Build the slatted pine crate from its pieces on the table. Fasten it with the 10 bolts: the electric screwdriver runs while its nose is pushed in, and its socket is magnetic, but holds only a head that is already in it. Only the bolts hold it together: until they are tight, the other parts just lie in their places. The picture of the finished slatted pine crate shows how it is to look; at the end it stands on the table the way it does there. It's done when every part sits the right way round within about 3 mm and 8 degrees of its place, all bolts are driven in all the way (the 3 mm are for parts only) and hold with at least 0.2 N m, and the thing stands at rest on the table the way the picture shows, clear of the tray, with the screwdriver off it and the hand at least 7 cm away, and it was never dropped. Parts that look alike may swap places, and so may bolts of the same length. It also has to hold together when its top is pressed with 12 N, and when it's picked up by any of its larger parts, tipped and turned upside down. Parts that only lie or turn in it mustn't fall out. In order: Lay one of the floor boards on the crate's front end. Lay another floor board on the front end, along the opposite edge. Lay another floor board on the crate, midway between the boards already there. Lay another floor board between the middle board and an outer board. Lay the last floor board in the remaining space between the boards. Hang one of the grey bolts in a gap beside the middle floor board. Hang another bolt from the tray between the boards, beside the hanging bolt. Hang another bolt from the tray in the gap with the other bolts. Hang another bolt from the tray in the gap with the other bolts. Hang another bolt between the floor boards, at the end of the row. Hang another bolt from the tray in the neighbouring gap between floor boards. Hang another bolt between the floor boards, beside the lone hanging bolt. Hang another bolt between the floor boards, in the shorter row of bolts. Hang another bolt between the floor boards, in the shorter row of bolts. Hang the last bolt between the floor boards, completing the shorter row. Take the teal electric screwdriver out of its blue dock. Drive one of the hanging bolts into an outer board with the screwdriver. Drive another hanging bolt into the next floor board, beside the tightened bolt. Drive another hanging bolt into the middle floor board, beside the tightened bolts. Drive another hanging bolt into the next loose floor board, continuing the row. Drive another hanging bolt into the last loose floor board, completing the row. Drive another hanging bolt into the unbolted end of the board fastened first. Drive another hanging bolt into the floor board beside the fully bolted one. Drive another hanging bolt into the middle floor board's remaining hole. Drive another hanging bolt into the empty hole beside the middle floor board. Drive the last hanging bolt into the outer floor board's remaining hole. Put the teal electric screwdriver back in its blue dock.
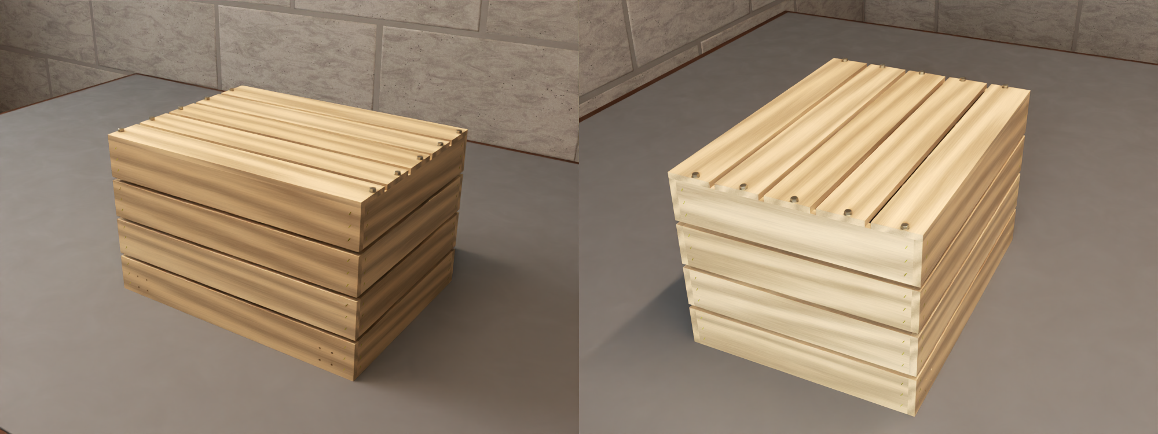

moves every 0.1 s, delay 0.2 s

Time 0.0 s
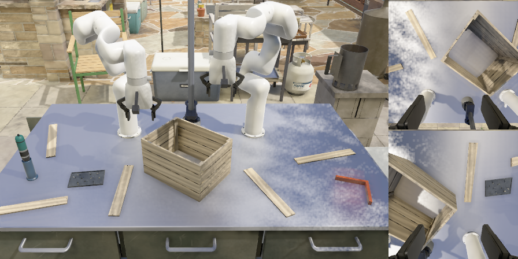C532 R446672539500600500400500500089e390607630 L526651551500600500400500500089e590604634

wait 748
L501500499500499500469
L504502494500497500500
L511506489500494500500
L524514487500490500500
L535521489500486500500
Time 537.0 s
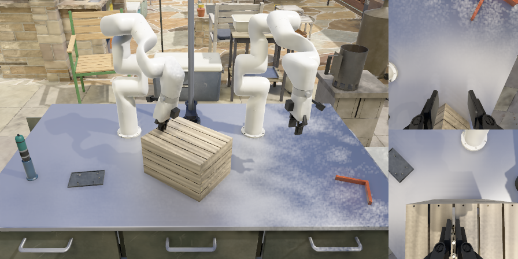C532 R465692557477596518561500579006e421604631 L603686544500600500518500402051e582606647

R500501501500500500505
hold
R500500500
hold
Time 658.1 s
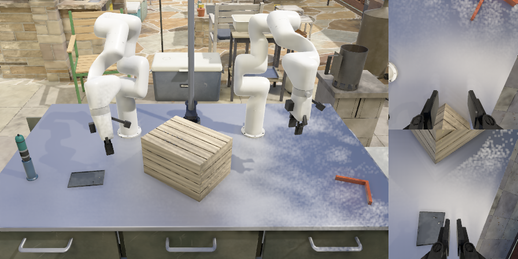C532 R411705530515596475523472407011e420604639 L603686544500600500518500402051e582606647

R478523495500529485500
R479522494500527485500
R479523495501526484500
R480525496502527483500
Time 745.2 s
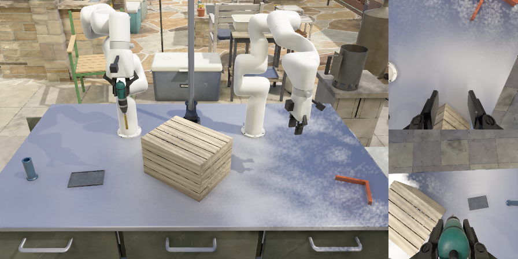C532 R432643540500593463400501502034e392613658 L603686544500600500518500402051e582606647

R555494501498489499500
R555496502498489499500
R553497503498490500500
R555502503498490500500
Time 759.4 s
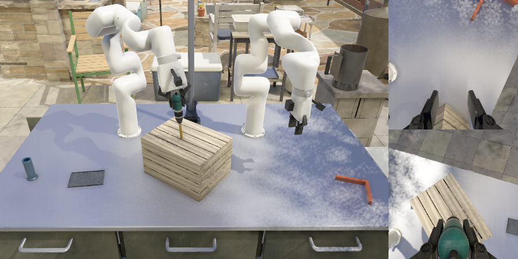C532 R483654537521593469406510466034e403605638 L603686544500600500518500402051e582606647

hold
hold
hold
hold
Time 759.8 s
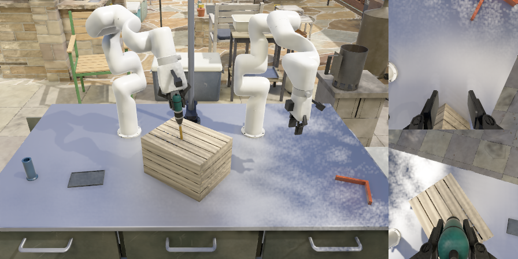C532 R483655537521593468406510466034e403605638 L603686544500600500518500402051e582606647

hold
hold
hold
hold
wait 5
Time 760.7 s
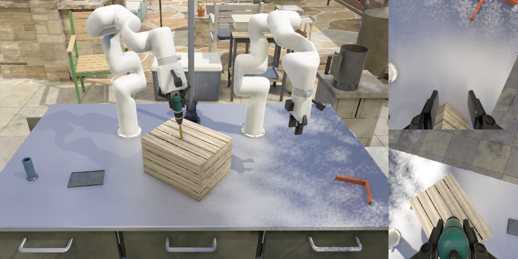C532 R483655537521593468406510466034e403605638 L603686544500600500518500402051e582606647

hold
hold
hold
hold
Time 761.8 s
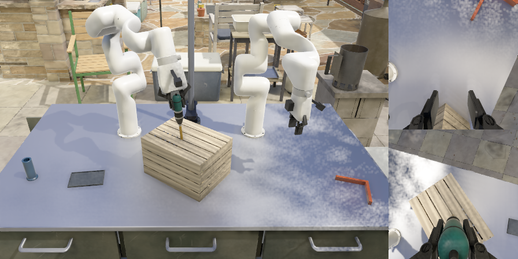C532 R483655537521593469406510466034e403605638 L603686544500600500518500402051e582606647

hold
hold
hold
hold
hold
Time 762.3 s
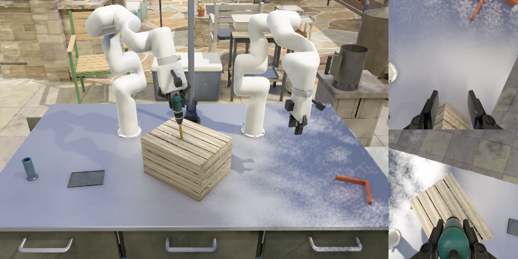C532 R483655537521593469406510466034e403605638 L603686544500600500518500402051e582606647

hold
hold
hold
R500500501
hold
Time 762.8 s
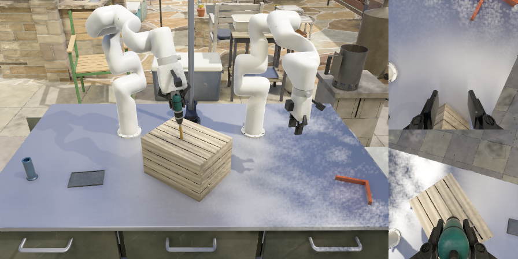C532 R483655537521593469406510466034e403605638 L603686544500600500518500402051e582606647

hold
R500501501
R500502501
R499503500501500499500
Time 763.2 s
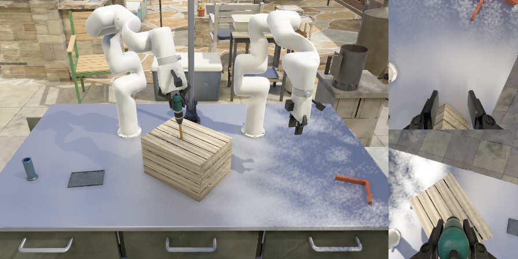C532 R483655537521593468406510466034e403605639 L603686544500600500518500402051e582606647

R499505497502500498500
R498506496503500498500
R498507496503500498500
R498507496503500498500
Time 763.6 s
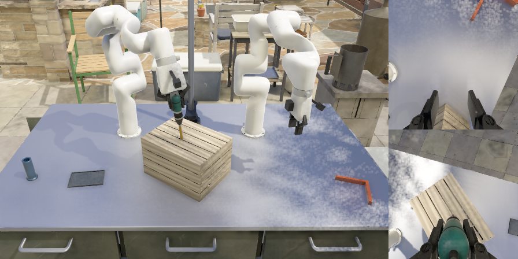C532 R482656536523593470407512467034e402605638 L603686544500600500518500402051e582606647

R497507495504500498500
R498506496504500498500
R497506495505500497500
R496506495505500497500
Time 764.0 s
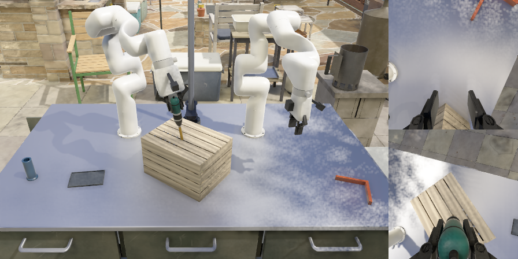C532 R481656534526593474407517467034e403604637 L603686544500600500518500402051e582606647

R497506496505500498500
R497506496504499498500
R497507496504499498500
R498505498
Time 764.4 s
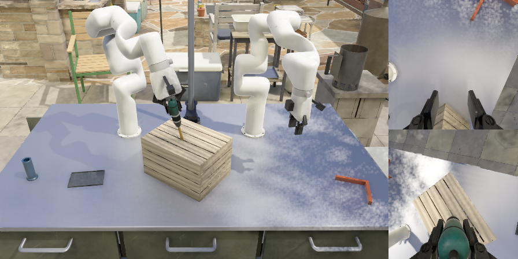C532 R480657532530593479408522468034e404604635 L603686544500600500518500402051e582606647

R502501503499500502500
R506497509495500505500
R508494511493500506500
R508492512492500507500
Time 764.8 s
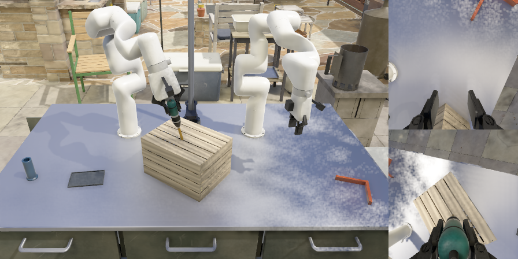C532 R480657532530593479408523468034e404604634 L603686544500600500518500402051e582606647

R509491513491500507500
R510488514490500507500
R510488515491500507500
R508489512493500505500
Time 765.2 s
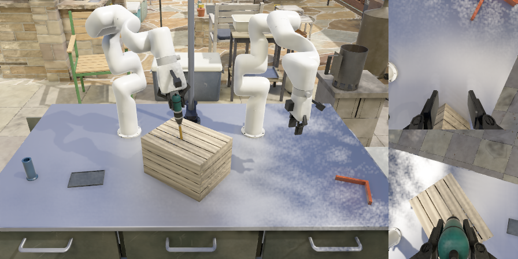C532 R483654537520592467406508466034e403605638 L603686544500600500518500402051e582606647

R505487506496500502500
R508485502499499500500
R521480501501497500500
R536480503501494501500
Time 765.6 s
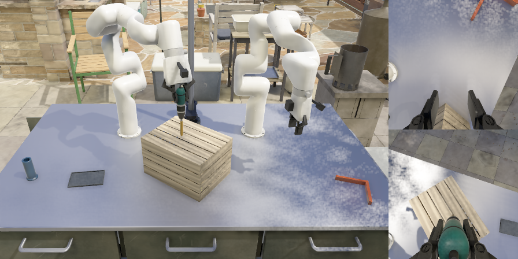C532 R486649541515590460406500466034e402605641 L603686544500600500518500402051e582606647

R547485502500493500500
R555491502499492500500
R559496502499492500500
R556498501499492500500
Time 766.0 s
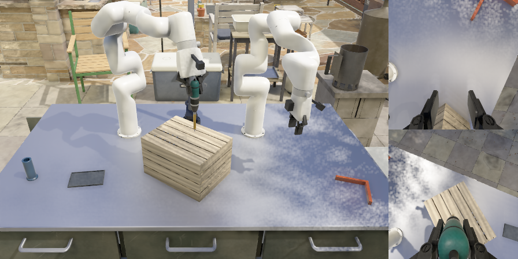C532 R503642542518591462409500457034e409604634 L603686544500600500518500402051e582606647

R556500501500492499500
R549506502500493499500
R538512499499494499500
R525516497499496499500
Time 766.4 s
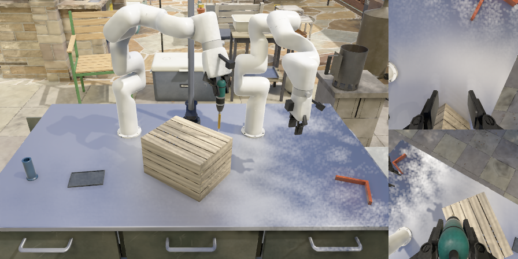C532 R528643542522591464415500447034e424604622 L603686544500600500518500402051e582606647

R512513498
R502505500
R499501500
hold
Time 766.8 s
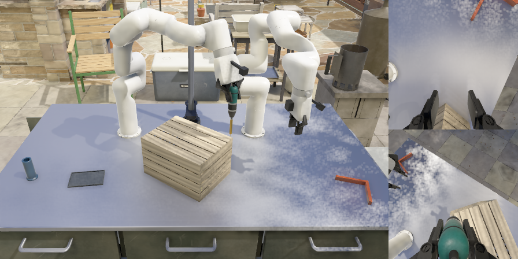C532 R537649541524590465418500443034e431606616 L603686544500600500518500402051e582606647

hold
hold
hold
hold
hold
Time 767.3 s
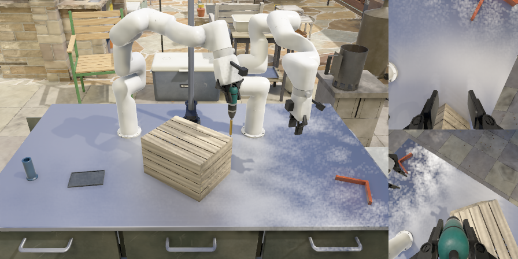C532 R537649541524590465418500443034e430606617 L603686544500600500518500402051e582606647

hold
hold
hold
hold
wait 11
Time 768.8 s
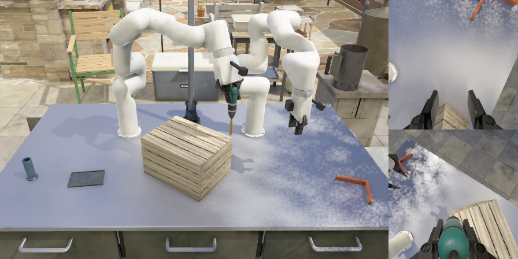C532 R537649541524590465418500443034e430606617 L603686544500600500518500402051e582606647

hold
hold
hold
hold
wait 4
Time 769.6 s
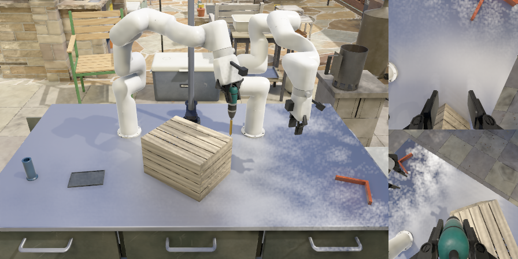C532 R537649541524590465418500443034e430606617 L603686544500600500518500402051e582606647

hold
hold
hold
hold
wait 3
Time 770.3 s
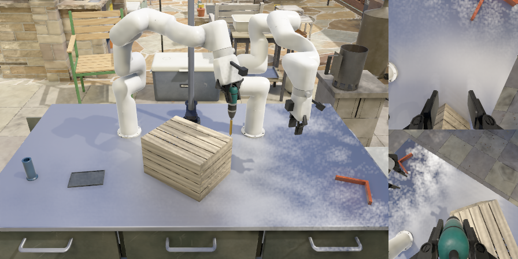C532 R537649541524590465418500443034e430606617 L603686544500600500518500402051e582606647

hold
hold
hold
hold
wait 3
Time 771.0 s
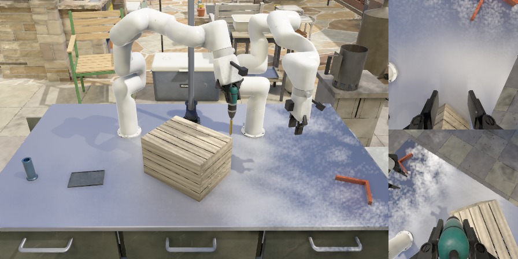C532 R537649541524590465418500443034e430606617 L603686544500600500518500402051e582606647

hold
hold
hold
hold
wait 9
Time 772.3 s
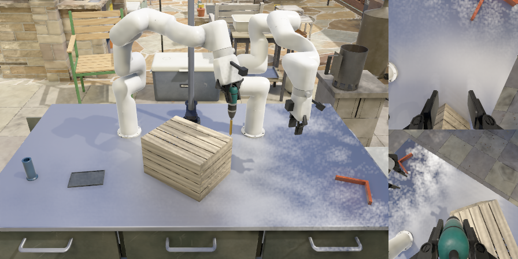C532 R537649541524590465418500443034e430606617 L603686544500600500518500402051e582606647

hold
hold
hold
hold
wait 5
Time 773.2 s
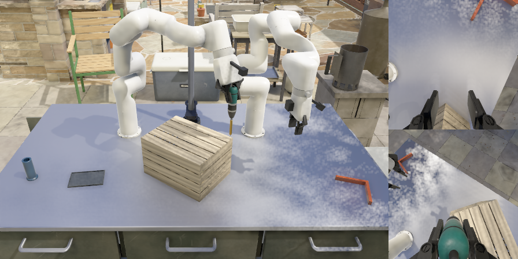C532 R537649541524590465418500443034e430606617 L603686544500600500518500402051e582606647

hold
hold
hold
hold
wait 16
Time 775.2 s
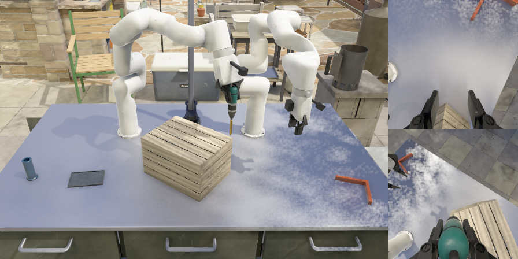C532 R537649541524590465418500443034e430606617 L603686544500600500518500402051e582606647

hold
hold
R499501500
R499503500
R499504500
